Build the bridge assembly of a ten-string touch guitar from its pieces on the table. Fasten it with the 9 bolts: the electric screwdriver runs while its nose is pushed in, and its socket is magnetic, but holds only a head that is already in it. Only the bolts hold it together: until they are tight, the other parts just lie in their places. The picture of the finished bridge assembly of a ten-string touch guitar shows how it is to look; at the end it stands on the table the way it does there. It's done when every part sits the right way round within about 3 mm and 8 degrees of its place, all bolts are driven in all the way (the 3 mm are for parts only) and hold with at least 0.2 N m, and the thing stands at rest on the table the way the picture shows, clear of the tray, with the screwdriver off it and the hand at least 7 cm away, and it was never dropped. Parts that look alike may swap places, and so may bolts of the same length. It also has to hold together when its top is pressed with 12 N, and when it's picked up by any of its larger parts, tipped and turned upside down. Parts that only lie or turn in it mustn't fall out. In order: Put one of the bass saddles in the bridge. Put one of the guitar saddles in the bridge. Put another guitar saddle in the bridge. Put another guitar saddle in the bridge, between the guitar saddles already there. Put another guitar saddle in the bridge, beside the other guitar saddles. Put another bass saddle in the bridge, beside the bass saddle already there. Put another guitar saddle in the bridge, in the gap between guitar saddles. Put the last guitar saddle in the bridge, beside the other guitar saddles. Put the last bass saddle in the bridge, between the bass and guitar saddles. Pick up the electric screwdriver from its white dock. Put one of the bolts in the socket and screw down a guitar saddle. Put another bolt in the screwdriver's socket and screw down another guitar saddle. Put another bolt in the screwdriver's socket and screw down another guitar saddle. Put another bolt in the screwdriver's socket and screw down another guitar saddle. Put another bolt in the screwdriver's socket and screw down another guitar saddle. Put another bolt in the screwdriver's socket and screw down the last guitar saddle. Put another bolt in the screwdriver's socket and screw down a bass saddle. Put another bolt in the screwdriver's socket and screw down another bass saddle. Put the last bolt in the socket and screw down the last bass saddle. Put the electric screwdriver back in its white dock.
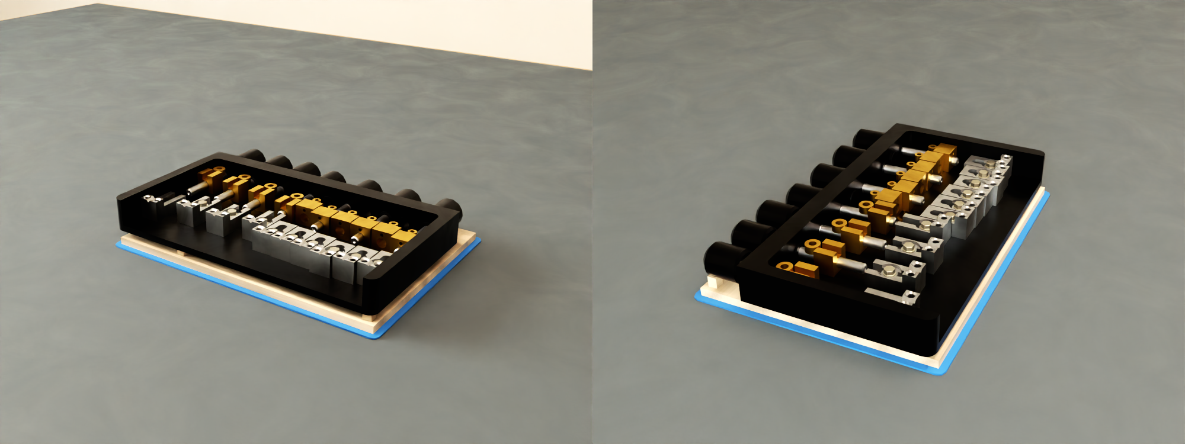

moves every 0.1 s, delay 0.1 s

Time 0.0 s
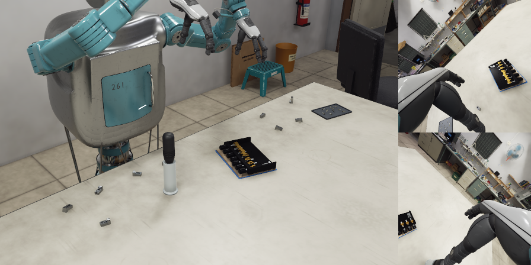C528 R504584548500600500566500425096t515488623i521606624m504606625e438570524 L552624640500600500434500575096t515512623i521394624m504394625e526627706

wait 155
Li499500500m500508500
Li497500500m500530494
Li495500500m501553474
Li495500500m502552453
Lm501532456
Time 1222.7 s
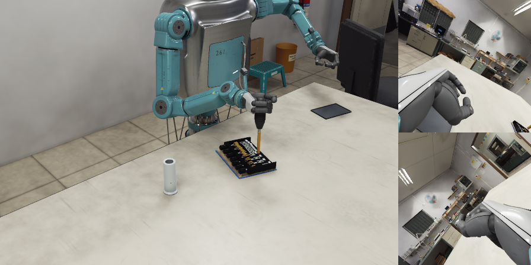C528 R567636563592493463462499407000t536563603i520535572m505534571e475673634 L637651685453530417413499548003t517466607i518440608m507457574e614610798

R456473491500511501500
R454477490500511501500e482496496
R453480490500511500500
R451486491500511500500e477496500
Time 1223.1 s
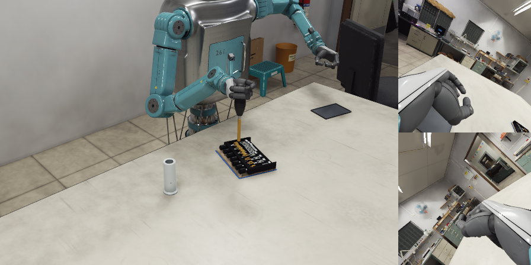C528 R548624559586493449448498414000t536563603i520534572m505533571e468671631 L637651685453530417413499548003t517466607i518440608m507457574e614609798

R450490491500511500500
R449492491500511501500
R448493490500511501500e473494508
R448496491500511500500
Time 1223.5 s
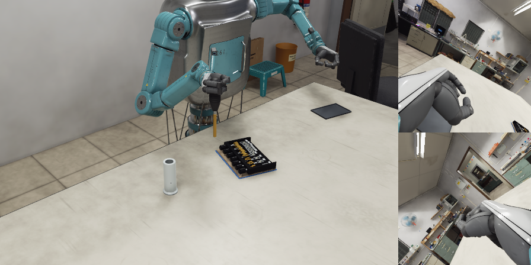C528 R529620555578493437437498422000t536563603i520534572m505533571e457669633 L637651685453530417413499548003t517466607i518440608m507457574e614610798

R448498492501511500500e474494514
R448500491501511501500
R448501490500511501500e478494515
R449503491500511500500m500511486e481495516
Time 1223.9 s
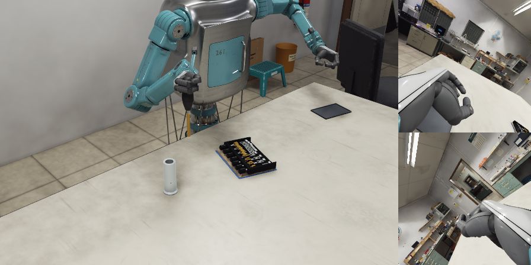C528 R506618551567494426426498433000t536563603i520534572m505533571e446666639 L637651685453530417413499548003t517466607i518440608m507457574e614609798

R450503492500512500500
R449503491501512501500e486494516
R450503491501511501500
R459502494500508500500e490495512
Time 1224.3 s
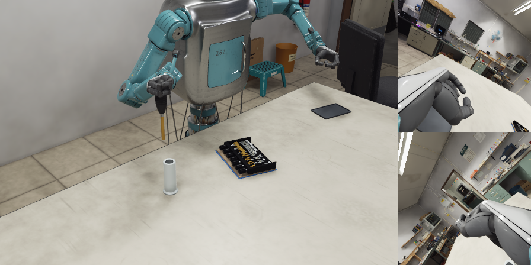C528 R481620546553494416415498447000t536563603i520534572m505533571e439664646 L637651685453530417413498548003t517466607i518440608m507457574e614610798

R471503496500506500500
R485501498
hold
R500500500501501500500
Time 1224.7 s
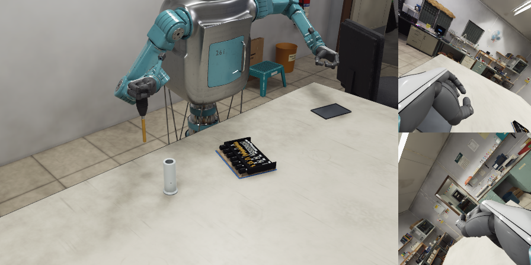C528 R468621544546493411411498454000t536563603i520534572m505533571e436663650 L637651685453530417413499548003t517466607i518440608m507457574e614610798

hold
hold
hold
hold
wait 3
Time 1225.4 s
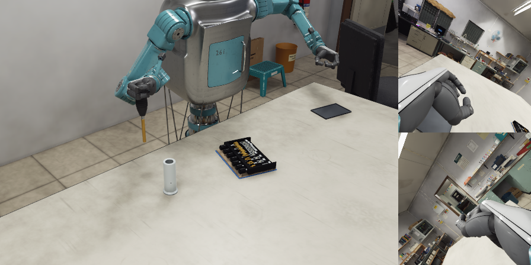C528 R468621544545494411411498455000t536563603i520534572m505533571e436663650 L637651685453530417413499548003t517466607i518440608m507457574e614610798

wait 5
R506499494501500501500
R515500485e507501479
R524501475
R530502469e521503462
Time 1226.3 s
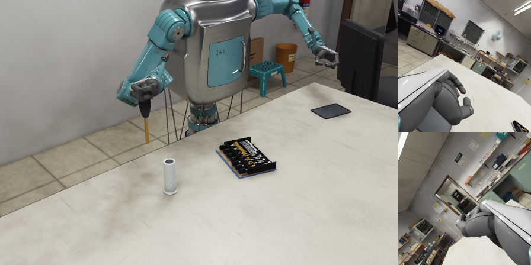C528 R472621540545494411411498455000t536563603i520534572m505533571e438663646 L637651685453530417413499548003t517466607i518440608m507457574e614610798

R534500466
R535499465e527498460
R528505471
R518513481
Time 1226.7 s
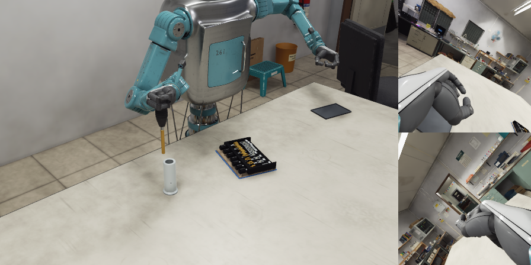C528 R486621525545494411411498455000t536563603i520534572m505533571e449664630 L637651685453530417413499548003t517466607i518440608m507457574e614610798

R508519491e508504500
R503522497
R500524499
R500525500m501511487e502506512
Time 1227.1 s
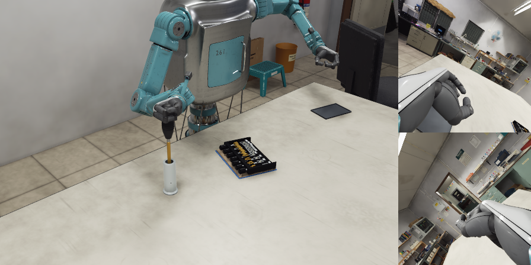C528 R489630521545494411411498455000t536563603i520534572m505533571e454666628 L637651685453530417413499548003t517466607i518440608m507457574e614610798

R500526501
R500527500
R500526500e515510514
R501523500501500501500e521511515
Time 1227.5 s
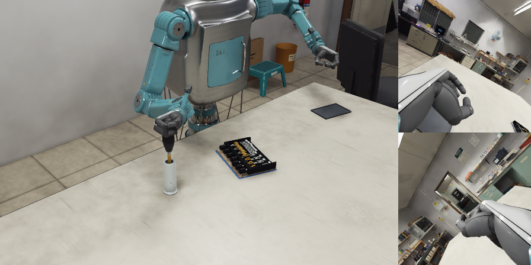C528 R489641521545494411411498455000t536563603i520535572m506534571e456669633 L637651685453530417413499548003t517466607i518440608m507457574e614610798

R501518500
R501512500e515506509
R500509500m500511486
R501508500e512504506
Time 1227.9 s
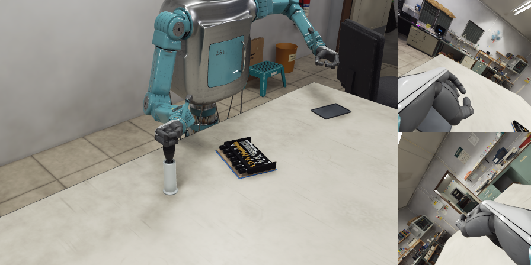C528 R489648521545495411411497455000t536563603i520535572m506534571e464673638 L637651685453530417413499548003t517466607i518440608m507457574e614610798

R500507500
R500506500i501510485
R499504500
R499503500
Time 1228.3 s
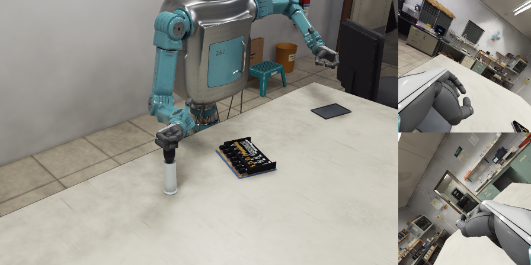C528 R489651521545495411411497455000t536563603i519535572m506534571e468674640 L637651685453530417413499548003t517466607i518440608m507457574e614610798

hold
hold
hold
R500500499i502510484
hold
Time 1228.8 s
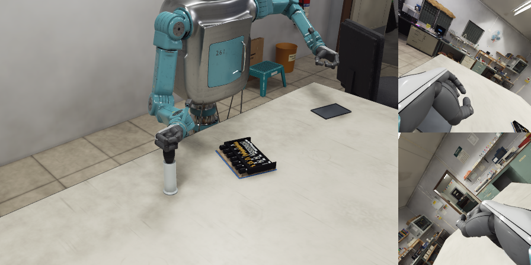C528 R489652521545495411411497455000t535563603i519535572m506534571e468674641 L637651685453530417413499548003t517466607i518440608m507457574e614610798

hold
R500501500t500502499i501505495m500504495
Rt507503500i502508506m500506501
Rt519516493i503520521m500512516
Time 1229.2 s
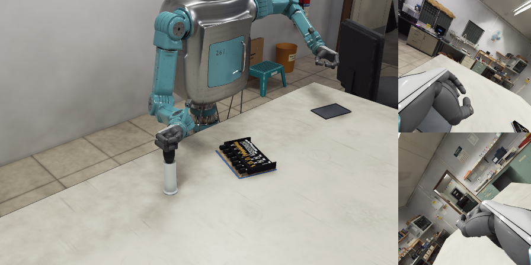C528 R489652521545495411411497455000t536563603i519535574m506534573e468674641 L637651685453530417413499548003t517466607i518440608m507457574e614610798

R500500499499500499500t525525484i503535527m499532531
Rt521527479i503537523m499540529
Rt511521481i501527512m499533522
Rt498516487
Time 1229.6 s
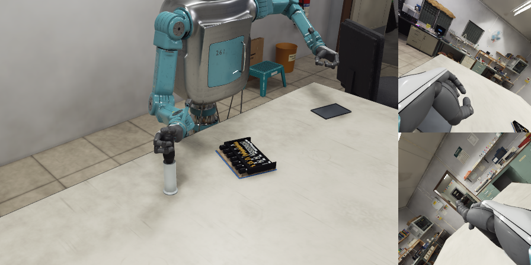C528 R489652522545495411411497455000t567584589i523571603m505567605e468674641 L637651685453530417413499548003t517466607i518440608m507457574e614610798

Rt499508493i500506501m500511504
Rt498506495m500507501
Rt496504499
R501501500t495503500
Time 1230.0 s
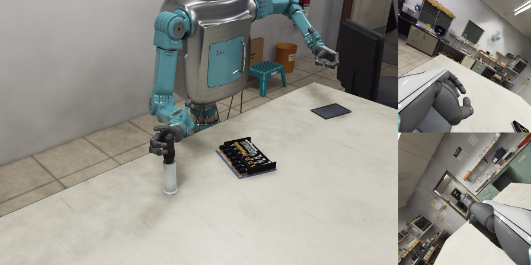C528 R489652522545495411411498455000t567595578i523580605m504583611e468674641 L637651685453530417413499548003t517466607i518440608m507457574e614610798

R502502502t495502501
R502501505t496501501
R502498508t495501501
R502492508500500500500t497500501
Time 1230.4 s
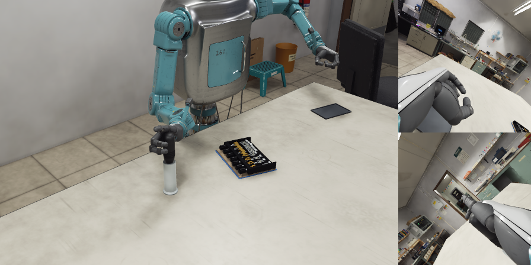C528 R489652523545495411411498455000t563597579i523580605m504584611e468674642 L637651685453530417413499548003t517466607i518440608m507457574e614610798

R502479504t501499500
R501470501t504498500e489495488
R501466500
R499465502
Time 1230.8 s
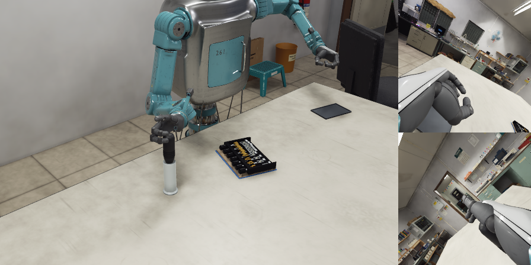C528 R490642525545495411411497455000t563597580i523580605m504584611e466673641 L637651685453530417413499548003t517466607i518440608m507457574e614610798

R497463506e488493486
R495465510
R493471513
R493480512
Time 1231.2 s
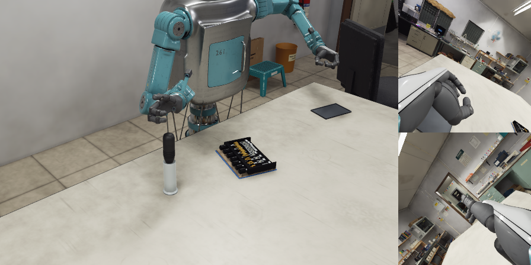C528 R489628528545495411411498455000t564596580i523580605m504584611e461671635 L637651685453530417413499548003t517466607i518440608m507457574e614610798

R496490507
hold
hold
hold
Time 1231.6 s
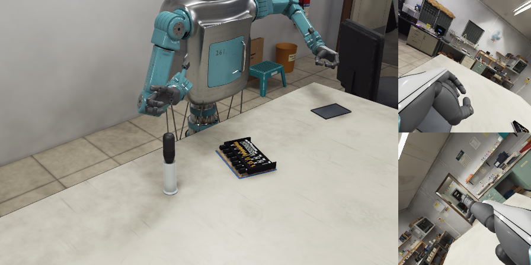C528 R487624530545495411411498455000t564596580i523580605m504584611e459670635 L637651685453530417413499548003t517466607i518440608m507457574e614610798

hold
hold
hold
hold
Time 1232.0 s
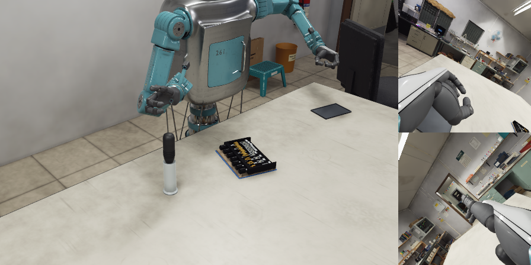C528 R487624530545495411411497455000t564596580i523580605m504584611e459670635 L637651685453530417413499548003t517466607i518440608m507457574e614610798

hold
hold
hold
hold
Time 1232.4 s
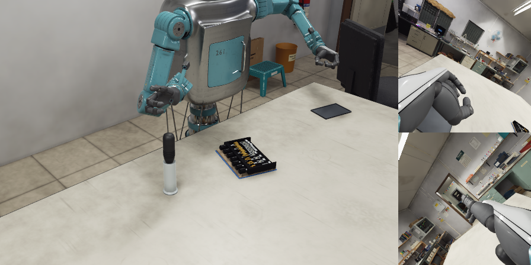C528 R487624530545495411411497455000t564596580i523580605m504584611e459670635 L637651685453530417413499548003t517466607i518440608m507457574e614610798

done
